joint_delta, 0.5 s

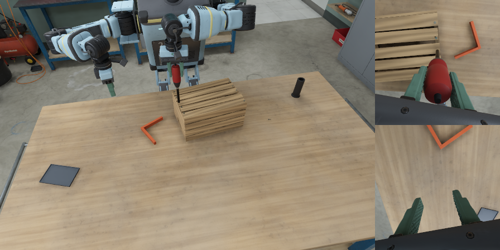R joints 119 66 -81 117 97 -101 -48, 430 -328 267, 0 0 -100, 99 16 0, 52. L joints 133 7 -88 88 107 -94 73, 450 -38 324, 1 0 -100, -15 -99 0, 37. Torso joints 423. Base. Camera 1331 -89 931, -68 7 -73, 14 99 -4

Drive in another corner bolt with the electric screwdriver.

R500500500501500500501500 L512497514479512480487490 B500500500
